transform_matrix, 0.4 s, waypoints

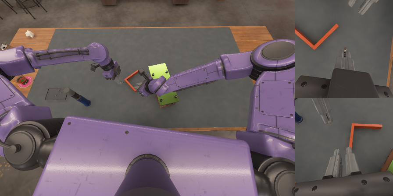R 389 107 149, 28 61 -74, 91 -42 0, 14. L 408 222 149, -13 -26 -96, -99 8 12, 2. Base. Camera 105 8 724, 36 5 -93, 14 -99 0
right matrix: 0.313 0.907 0.281 0.389 0.672 -0.421 0.609 0.107 0.671 -0.002 -0.741 0.149; gripper: 0.014
left matrix: -0.041 -0.990 -0.134 0.408 -0.962 0.075 -0.261 0.222 0.268 0.118 -0.956 0.149; gripper: 0.002
base: 0.000 0.000 0.000

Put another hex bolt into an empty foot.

right matrix: 0.313 0.907 0.281 0.389 0.672 -0.421 0.610 0.107 0.671 -0.002 -0.741 0.149
left matrix: -0.381 -0.912 -0.155 0.410 -0.849 0.411 -0.333 0.150 0.367 0.004 -0.930 0.134; gripper: 0.000
